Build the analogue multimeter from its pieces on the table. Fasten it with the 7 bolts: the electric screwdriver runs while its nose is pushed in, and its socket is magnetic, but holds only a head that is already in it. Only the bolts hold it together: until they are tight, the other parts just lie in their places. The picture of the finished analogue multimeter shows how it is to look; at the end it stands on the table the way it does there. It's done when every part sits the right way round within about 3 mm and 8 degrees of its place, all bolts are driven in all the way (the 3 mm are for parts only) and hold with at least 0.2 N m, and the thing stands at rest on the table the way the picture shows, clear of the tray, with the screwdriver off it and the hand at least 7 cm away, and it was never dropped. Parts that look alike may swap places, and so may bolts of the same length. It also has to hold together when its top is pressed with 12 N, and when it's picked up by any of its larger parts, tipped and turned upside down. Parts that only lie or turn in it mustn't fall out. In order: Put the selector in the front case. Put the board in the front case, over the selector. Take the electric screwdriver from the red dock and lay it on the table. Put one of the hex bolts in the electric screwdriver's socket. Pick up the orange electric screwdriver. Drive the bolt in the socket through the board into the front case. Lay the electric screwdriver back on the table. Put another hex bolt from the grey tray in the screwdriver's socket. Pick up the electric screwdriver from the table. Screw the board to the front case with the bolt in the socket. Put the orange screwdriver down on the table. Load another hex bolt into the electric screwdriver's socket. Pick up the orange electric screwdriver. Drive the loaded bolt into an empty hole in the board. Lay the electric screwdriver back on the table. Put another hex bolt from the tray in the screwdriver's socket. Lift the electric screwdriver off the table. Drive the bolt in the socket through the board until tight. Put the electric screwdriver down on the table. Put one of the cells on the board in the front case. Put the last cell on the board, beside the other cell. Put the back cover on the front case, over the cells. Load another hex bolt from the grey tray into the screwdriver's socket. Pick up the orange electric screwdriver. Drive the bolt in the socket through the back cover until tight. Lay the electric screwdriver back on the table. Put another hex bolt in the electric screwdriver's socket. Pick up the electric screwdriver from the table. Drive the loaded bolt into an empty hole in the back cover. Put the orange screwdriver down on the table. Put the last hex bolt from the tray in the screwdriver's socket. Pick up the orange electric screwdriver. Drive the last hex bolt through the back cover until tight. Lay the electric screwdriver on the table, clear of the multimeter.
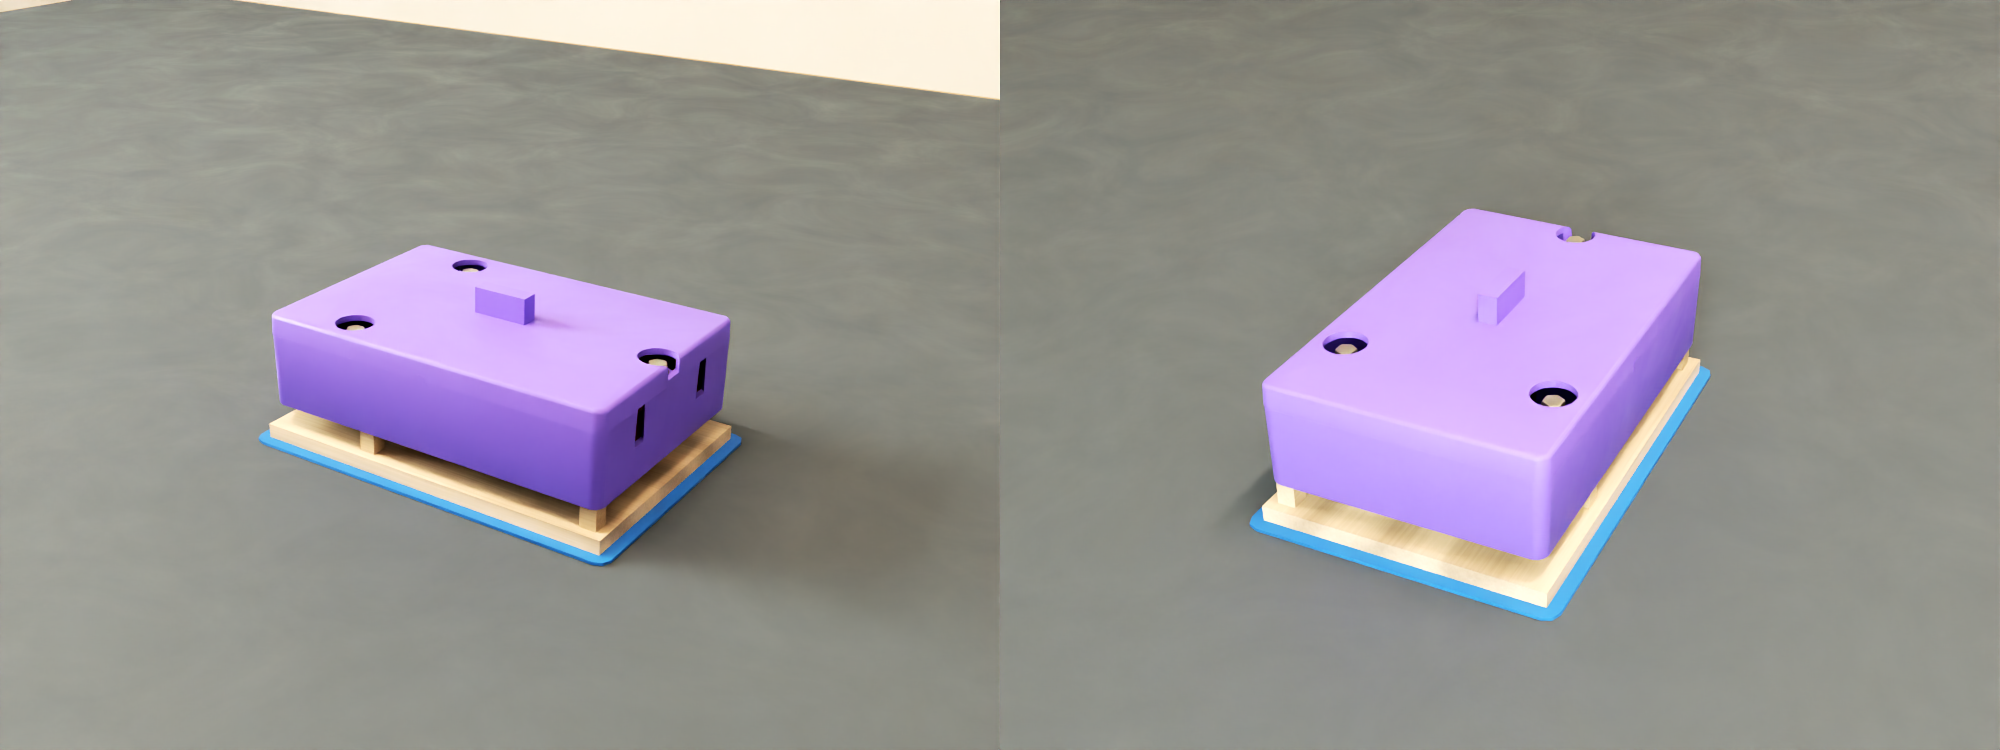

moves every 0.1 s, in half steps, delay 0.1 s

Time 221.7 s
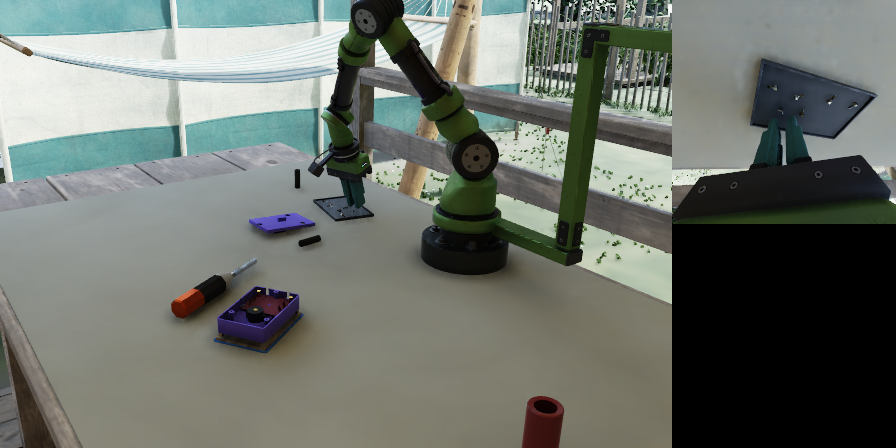C520 R511628639520595523424500565012e516516577

R500510498
R500510500
R500510500
R500510500
R500500500
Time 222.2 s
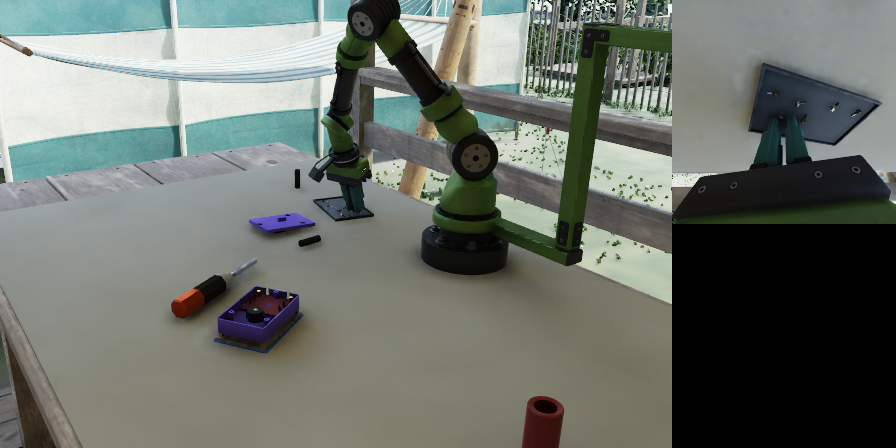C520 R510631639520595524423500563012e515517578

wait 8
R500500500500500500496
hold
hold
R500500500500500500497
hold
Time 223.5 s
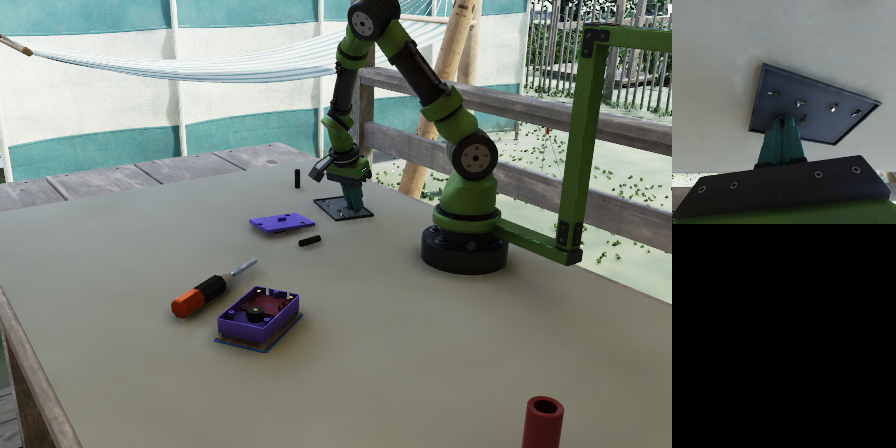C520 R510631639520595524422500563002e515517578

hold
hold
hold
R500500500500500500504
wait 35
R502498500
R502486498
R499472494498498500500
R487464478497496496500
R473464457495492495500
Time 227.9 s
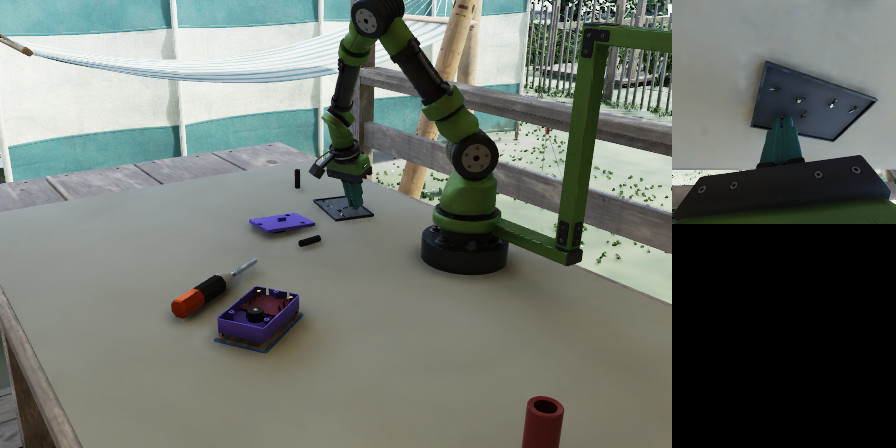C520 R511628639519595523422500563002e517515576

R454474438495492495500
R441486424498494498500
R434492420500496502500
R432494418502498508500
R434496418502500510500
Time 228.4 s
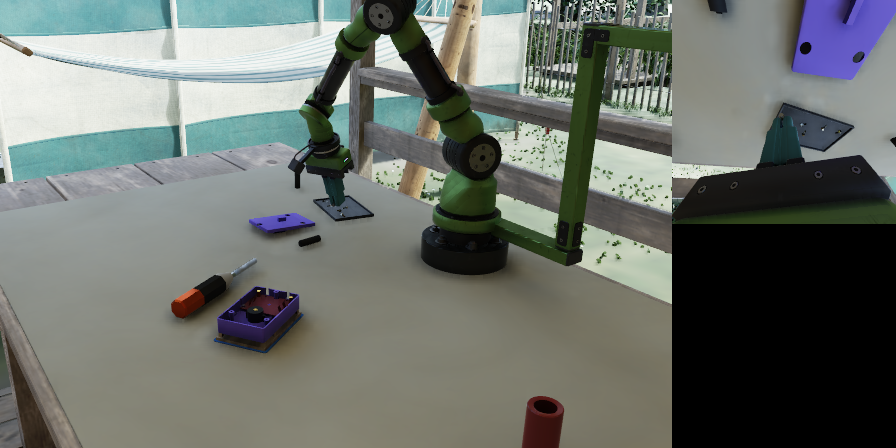C520 R498621622520595523419503558002e521513564

R434498418505502513500
R433498416505502515500
R433500414508502517500
R439502413508502519500
R445506412508502521500
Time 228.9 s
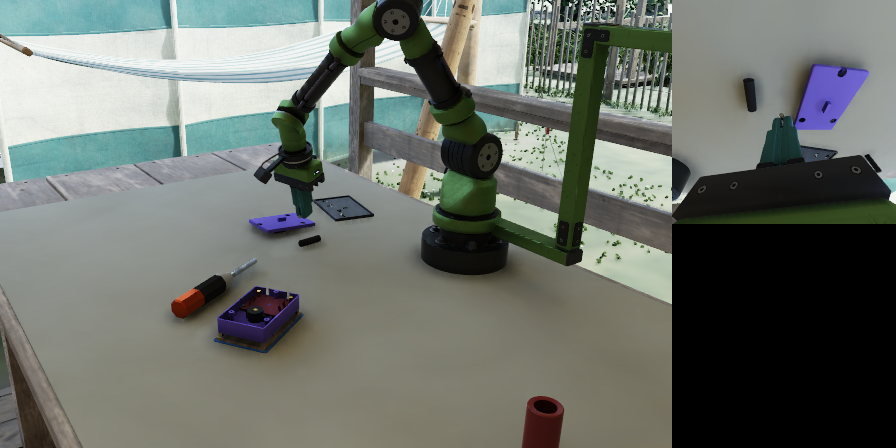C520 R480621599509596528420490559002e523514551

R448512409511500522500
R452514406513500524500
R458518409513498524500
R466522415513496522500e524536432
R474524434510496518500
